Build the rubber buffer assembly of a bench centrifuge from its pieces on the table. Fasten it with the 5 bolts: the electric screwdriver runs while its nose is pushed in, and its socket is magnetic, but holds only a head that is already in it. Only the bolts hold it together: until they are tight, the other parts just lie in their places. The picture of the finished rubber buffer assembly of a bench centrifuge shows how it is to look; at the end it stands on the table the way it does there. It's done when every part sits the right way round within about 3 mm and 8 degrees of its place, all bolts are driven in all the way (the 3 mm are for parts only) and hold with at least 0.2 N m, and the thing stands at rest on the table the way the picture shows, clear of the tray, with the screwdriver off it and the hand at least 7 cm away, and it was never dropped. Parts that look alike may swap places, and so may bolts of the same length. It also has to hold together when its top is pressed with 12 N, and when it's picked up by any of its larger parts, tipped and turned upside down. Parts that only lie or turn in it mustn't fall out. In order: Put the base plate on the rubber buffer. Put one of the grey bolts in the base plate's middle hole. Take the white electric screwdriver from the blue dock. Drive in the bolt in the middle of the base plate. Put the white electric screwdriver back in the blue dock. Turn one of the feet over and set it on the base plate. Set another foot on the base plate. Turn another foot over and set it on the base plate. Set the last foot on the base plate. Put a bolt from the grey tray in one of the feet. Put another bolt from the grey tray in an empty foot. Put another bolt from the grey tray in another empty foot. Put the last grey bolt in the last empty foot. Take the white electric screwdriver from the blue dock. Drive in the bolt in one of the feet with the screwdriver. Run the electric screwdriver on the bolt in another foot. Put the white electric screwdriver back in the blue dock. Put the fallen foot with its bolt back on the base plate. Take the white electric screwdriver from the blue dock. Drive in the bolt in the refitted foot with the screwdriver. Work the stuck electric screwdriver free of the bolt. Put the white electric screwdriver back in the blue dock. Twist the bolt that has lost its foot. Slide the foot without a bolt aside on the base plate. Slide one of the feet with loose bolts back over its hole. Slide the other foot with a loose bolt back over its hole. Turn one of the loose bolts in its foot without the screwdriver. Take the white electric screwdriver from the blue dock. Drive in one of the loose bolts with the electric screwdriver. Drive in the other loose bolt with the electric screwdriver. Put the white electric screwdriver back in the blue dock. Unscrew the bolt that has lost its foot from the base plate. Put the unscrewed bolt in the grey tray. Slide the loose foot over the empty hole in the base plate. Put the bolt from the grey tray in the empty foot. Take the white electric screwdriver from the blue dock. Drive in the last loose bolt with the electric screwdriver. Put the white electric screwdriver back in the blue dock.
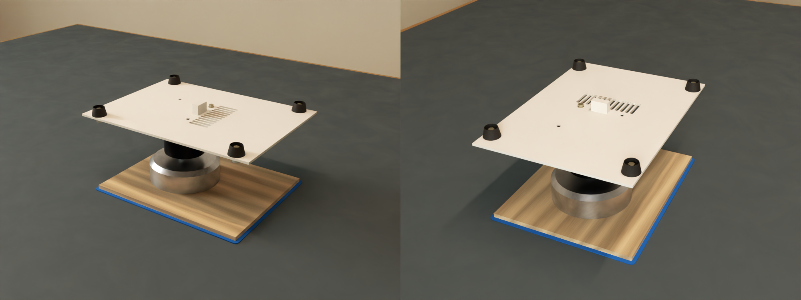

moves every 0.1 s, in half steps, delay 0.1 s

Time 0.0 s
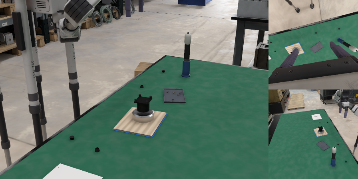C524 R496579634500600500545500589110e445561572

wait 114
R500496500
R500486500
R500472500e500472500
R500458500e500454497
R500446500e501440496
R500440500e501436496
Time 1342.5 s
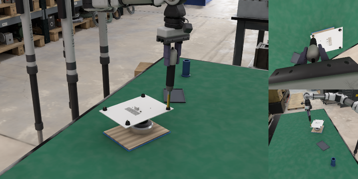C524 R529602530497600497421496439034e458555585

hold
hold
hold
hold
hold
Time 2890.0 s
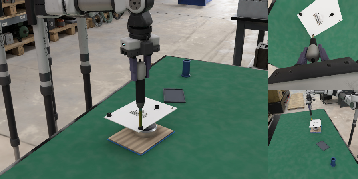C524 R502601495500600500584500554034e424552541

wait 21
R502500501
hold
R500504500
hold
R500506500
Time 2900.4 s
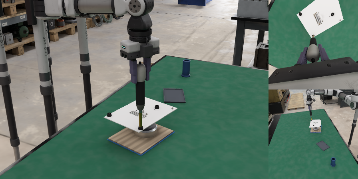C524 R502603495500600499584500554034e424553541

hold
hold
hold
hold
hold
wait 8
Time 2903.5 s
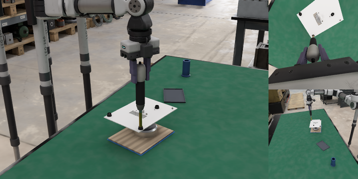C524 R502603495500600499584500554034e424553541

R500508500
R500504500
R500500500
R498500499
R498498499
R500498500
R500496500
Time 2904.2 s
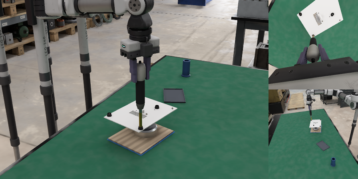C524 R502602495500600500584500554034e424553541

R500494500
R500492500
R500490500
R500488500
R498490499
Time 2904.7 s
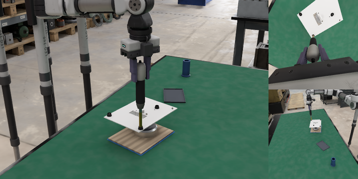C524 R502601495500600500584500554034e424552541

R497492500
R499492502
R499490502
R502488501
hold
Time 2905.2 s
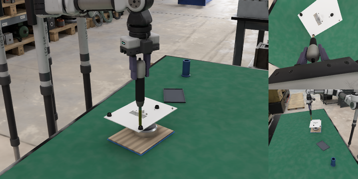C524 R501599495500600500584500554034e424551542

R502494501
hold
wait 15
R500494500
R500490500
R500484500
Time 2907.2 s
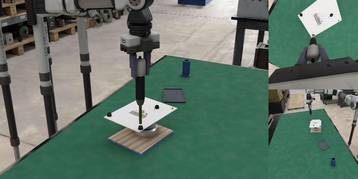C524 R502598495500600500584500554034e425550542

R502480507
R507476520
R513476540
R517476560
R524480581
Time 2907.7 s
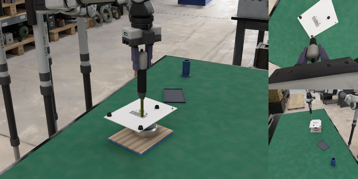C524 R504593502500600499584501554034e424548542

R532484600
R538490612
R541498619
R541502619
R540502616
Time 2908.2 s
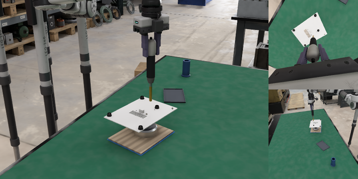C524 R513592529500600499584501554034e424545543

R540498613
R540496613
R540496613
R541496611
R541498611e558478506
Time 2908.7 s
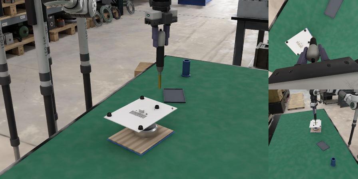C524 R523592557500600499584501554034e434541543

R541498611
R540498613
R540496613
R538498612e583498510
R541500609e591516509
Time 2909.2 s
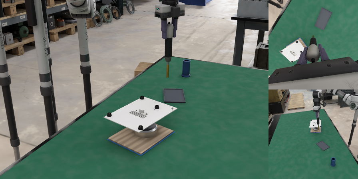C524 R532592585499600499584501554034e452537546

R542502610
R543500613
R542500617
R541502619e601506542
R539506617e605522544
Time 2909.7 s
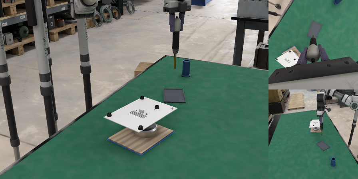C524 R543592614499600499584501554034e476537553

R538506616
R537504613
R538508612
R541510611
R543510613
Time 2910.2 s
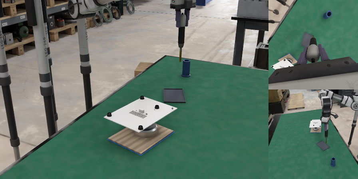C524 R552595642499600499584501554034e500539569

R542510614
R539512615
R532514607
R527516590
R521516568
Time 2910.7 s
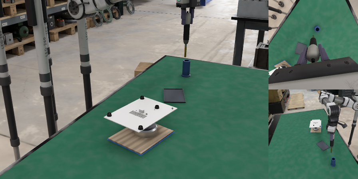C524 R561599669499600499584501554034e516541591

R516514545
R511508526
hold
hold
hold
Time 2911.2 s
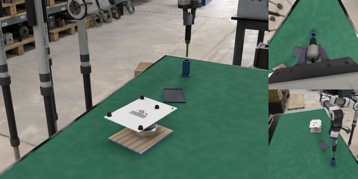C524 R564601676500600499584501554034e519542597

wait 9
R499500502
R500510503
R500526503
R499552504
R498572506
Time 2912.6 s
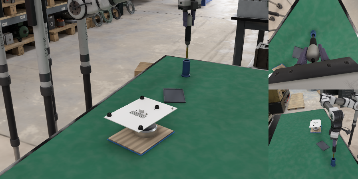C524 R564605676500600499584501554034e520545597

R500586503
R502582497
R501568496
R500548497
R498526499
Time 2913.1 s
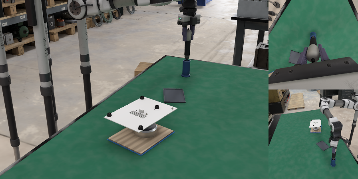C524 R564624676500600499584501554034e522554597

R498516499500500500525
hold
hold
hold
hold
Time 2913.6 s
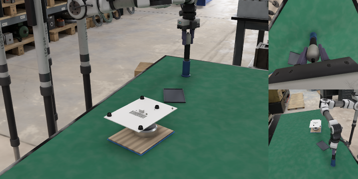C524 R564627676500600499584501554049e522555597

hold
hold
hold
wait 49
R500492500
R500482500
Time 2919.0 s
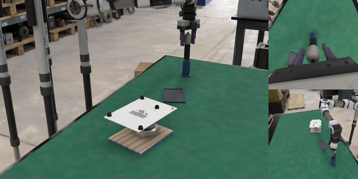C524 R564627676500600499584501554059e522555597

R500464500
R500448500
R500430500
R498418496
R493420482500510500500
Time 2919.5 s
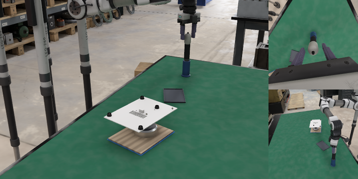C524 R564615676500600499584501554059e521548597

R489432464500520500500
R487454438500538500500
R487472415500556500494
R481488396500574500500
R478500383502586501500e440500410
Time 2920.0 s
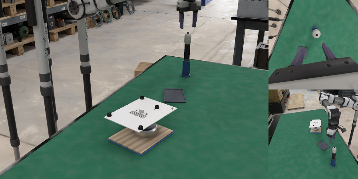C524 R561602662500600500597500526058e511539583

R476504379502592501500e436510409
R476506382500594500493
R472504384499596502500
R468506383499596502500e419494431
R469506381499596502500e419516431
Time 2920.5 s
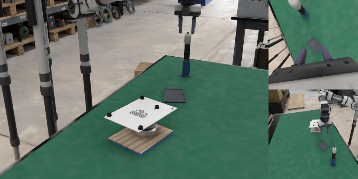C524 R555603633500600500586500448046e493539563

R469508381500596500493
R472510384500596500500
R471514385500596500500
R473520387499596502500
R472526384500596500492
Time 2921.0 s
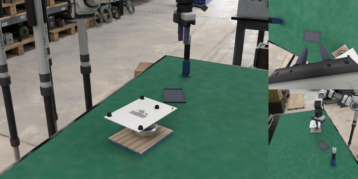C524 R547605603500600501519501402039e472539550

R474526385500594500500
R475524384500594500500e432514474
R475522384500596500500e439534471
R476528382500596500494
R475532384500596500500
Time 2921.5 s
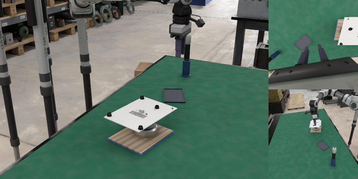C524 R541612574501600501440501420026e455543544

R476538389499596502500
R475544394499596502500
R477552395500594500490
R480562397498592499500
R481572406498588499500e487538490
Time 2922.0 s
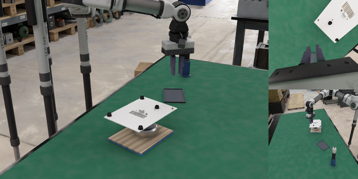C524 R535623547501600501401501490015e446546542

R483570420500574500500
R483562437500560500500
R488546456497542500500
R494534475497526500500
R498518489500512500500
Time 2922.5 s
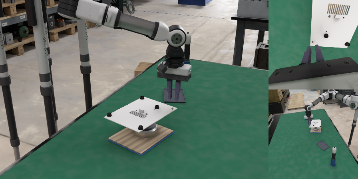C524 R531638530500600500409500542015e445554540

hold
R498500499
hold
R500500500
hold
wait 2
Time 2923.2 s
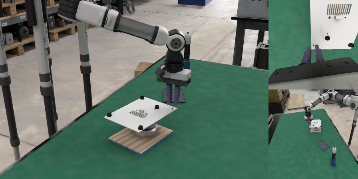C524 R531639530501600500411500545015e445554540

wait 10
R500502500
R500508500
R499516502
R500520503
R502522501
R500518500
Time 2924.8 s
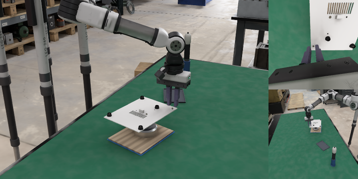C524 R531642530500600500411500545015e446556540

R500512500
R500506500
R502504501
hold
hold
